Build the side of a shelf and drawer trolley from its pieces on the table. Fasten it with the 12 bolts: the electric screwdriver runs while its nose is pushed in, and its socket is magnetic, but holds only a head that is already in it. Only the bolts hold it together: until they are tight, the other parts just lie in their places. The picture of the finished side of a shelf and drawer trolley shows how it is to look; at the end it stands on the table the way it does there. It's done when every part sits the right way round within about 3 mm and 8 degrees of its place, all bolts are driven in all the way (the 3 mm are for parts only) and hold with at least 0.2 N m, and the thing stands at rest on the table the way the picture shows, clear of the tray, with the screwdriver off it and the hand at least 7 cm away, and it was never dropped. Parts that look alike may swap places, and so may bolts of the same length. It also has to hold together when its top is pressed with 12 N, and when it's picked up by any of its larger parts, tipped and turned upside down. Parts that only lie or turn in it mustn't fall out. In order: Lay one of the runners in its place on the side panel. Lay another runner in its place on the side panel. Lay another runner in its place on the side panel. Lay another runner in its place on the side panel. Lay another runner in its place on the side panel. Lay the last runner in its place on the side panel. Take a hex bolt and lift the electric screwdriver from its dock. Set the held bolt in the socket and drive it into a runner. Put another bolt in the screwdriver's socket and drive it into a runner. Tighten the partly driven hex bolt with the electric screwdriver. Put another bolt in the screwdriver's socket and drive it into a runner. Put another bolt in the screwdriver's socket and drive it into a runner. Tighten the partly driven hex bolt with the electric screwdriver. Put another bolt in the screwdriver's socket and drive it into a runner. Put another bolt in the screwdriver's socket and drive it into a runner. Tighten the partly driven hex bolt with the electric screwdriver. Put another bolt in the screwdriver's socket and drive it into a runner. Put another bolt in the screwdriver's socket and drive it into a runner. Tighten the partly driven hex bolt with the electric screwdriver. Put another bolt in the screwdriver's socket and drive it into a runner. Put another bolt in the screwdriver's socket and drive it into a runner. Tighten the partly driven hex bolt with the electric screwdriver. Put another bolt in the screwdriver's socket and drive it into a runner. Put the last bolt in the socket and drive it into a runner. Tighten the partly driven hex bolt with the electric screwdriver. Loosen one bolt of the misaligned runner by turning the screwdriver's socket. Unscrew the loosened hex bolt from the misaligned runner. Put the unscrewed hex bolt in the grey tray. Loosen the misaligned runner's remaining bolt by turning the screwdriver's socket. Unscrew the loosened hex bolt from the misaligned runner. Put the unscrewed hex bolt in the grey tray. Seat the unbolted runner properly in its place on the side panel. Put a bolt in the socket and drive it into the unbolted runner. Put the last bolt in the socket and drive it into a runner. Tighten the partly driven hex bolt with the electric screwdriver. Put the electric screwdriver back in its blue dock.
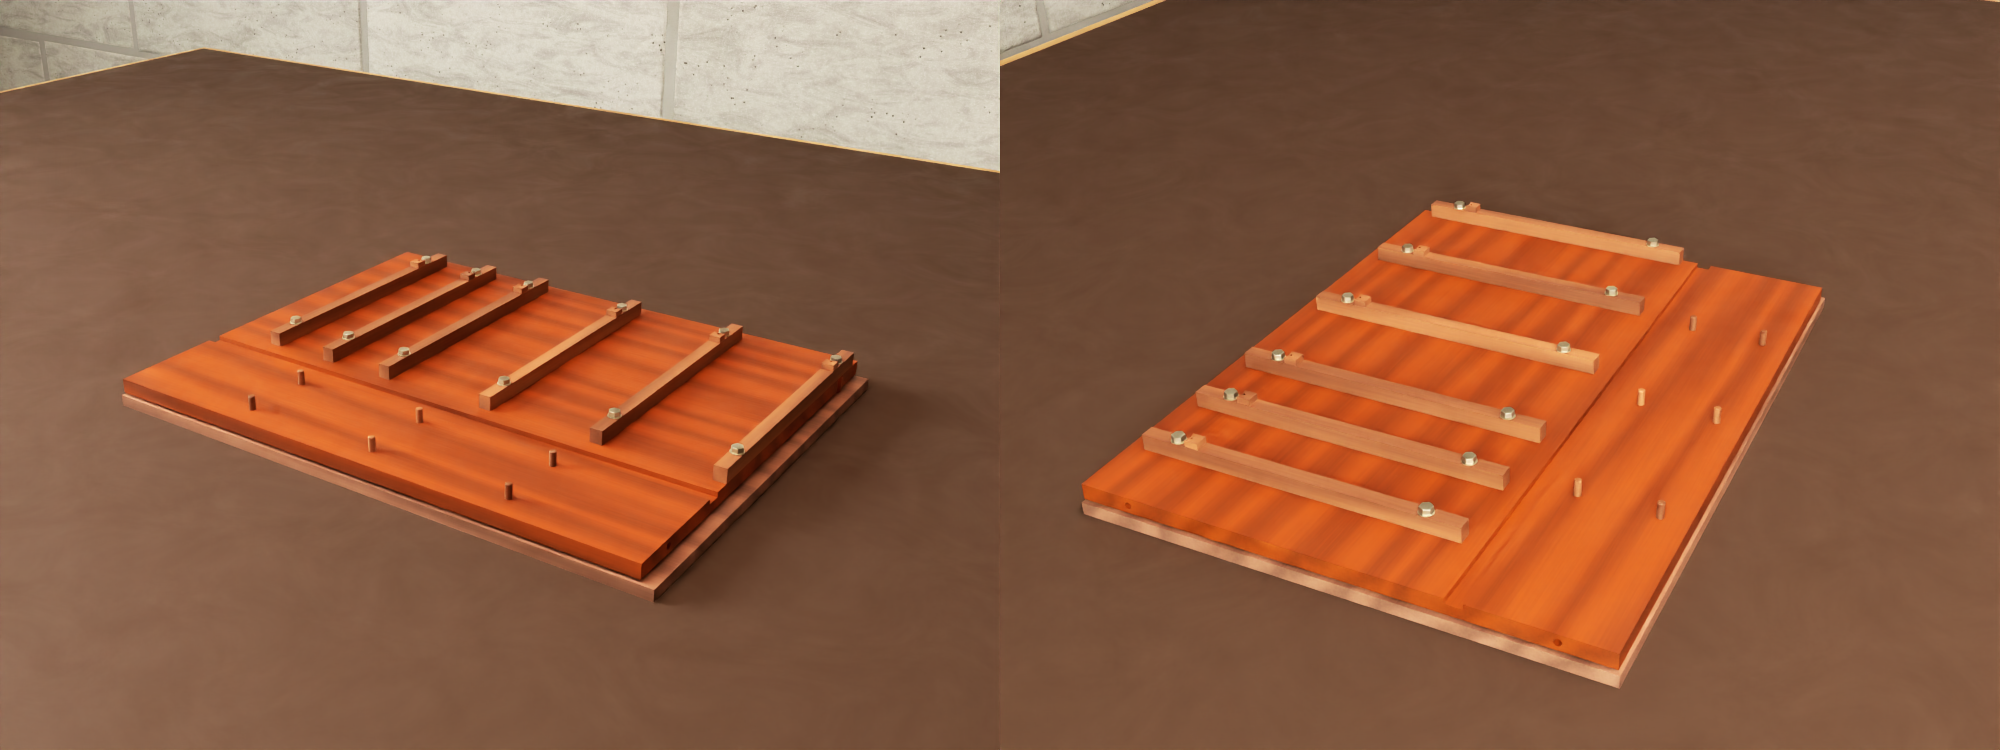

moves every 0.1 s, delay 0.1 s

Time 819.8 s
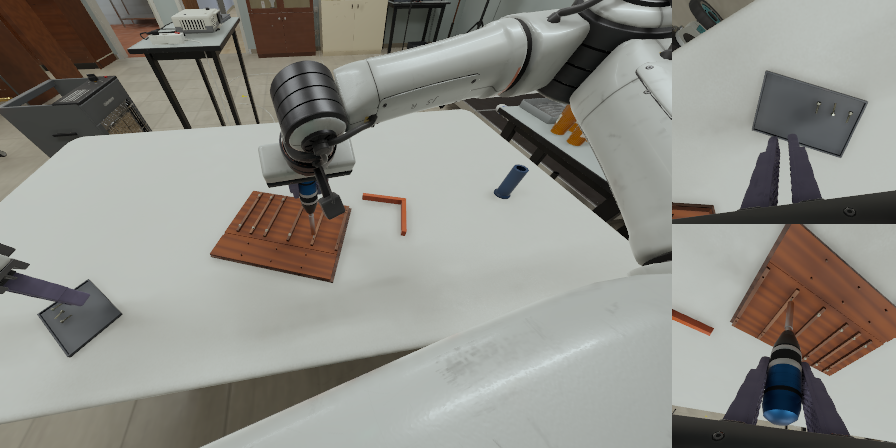C550 R485586339485584552404500471037e565519322 L370612290514599509402512514012e372560209 E480550

L481501494496515508500
L483506495496514507500
L486514496497511506500
L491519498498507504500
